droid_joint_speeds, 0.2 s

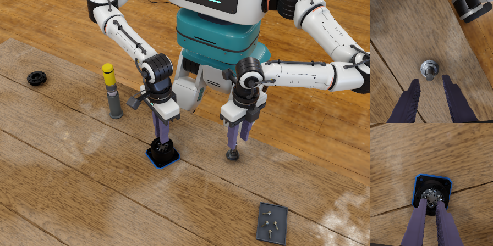R joints 90 0 -95 67 92 -86 93, 494 46 94, 0 0 -100, -43 -90 0, 17. L joints 73 58 -75 118 83 -95 127, 396 249 93, 0 0 -100, -93 37 0, 40. Torso joints 312. Base. Camera 1085 457 945, -58 -33 -74, -49 87 0

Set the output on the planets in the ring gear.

[0.00, 0.00, 0.00, 0.00, 0.00, 0.00, 0.00, 0.87, -0.11, -0.08, -0.08, -0.03, -0.14, 0.10, -0.46, 0.69, 0.000, 0.000, 0.000, 0.00]
